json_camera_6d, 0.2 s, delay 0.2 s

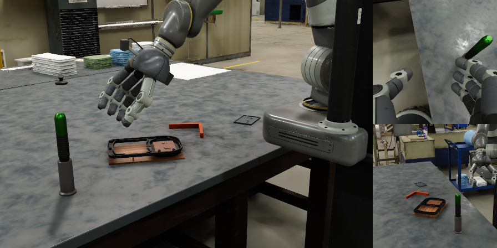R -161 -30 1070, -55 83 -5, -47 -26 85, 83, tips 0 -58 176, 30 49 178, 0 48 178, -30 49 178. Base. Camera 542, -1 -95 -30
{"arm": {"position": [-0.161, -0.030, 1.070], "rotation": [-0.691, -0.491, -0.530, -0.467, -0.257, 0.846], "gripper": 0.083, "thumb": [0.000, -0.058, 0.176], "index": [0.030, 0.049, 0.178], "middle": [0.000, 0.048, 0.178], "ring": [-0.030, 0.049, 0.178]}, "base": [0.000, 0.000, 0.000]}

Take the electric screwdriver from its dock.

{"arm": {"position": [-0.184, -0.024, 1.105], "rotation": [-0.607, -0.564, -0.561, -0.522, -0.249, 0.816], "gripper": 0.066, "thumb": [0.000, -0.043, 0.175], "index": [0.030, 0.039, 0.177], "middle": [0.000, 0.039, 0.177], "ring": [-0.030, 0.039, 0.177]}, "base": [0.000, 0.000, 0.000]}
